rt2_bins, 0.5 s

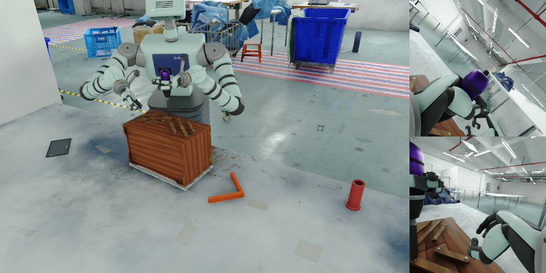R 620 -15 257, 17 67 -72, 97 3 26, 5, tips 15 27 90, 15 52 91, 6 36 62. L 586 38 355, 27 -96 6, -96 -26 6, 0, tips 11 -38 97, 17 -27 98, 5 -37 69. Base. Camera 1683 390 750, -86 -13 -49, -13 99 -4

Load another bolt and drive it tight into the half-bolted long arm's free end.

0 128 128 128 128 128 128 240 128 128 128 128 128 128 128 128 128 127 128 125 128 128 128 255 128 128 128 128 128 129 128 128 128 128 128 128
